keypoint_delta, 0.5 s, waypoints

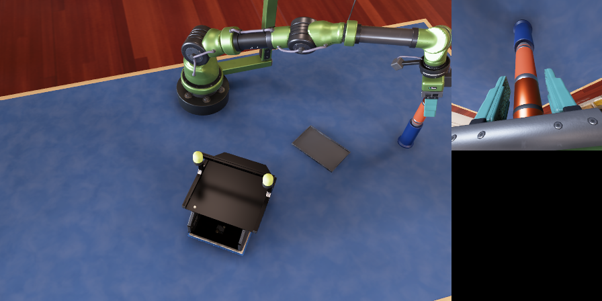R 554 907 785, 27 96 -8, 29 0 96, 52. Camera 1086, 0 82 57, 100 0 0

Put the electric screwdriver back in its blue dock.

R500488501501499499501500499
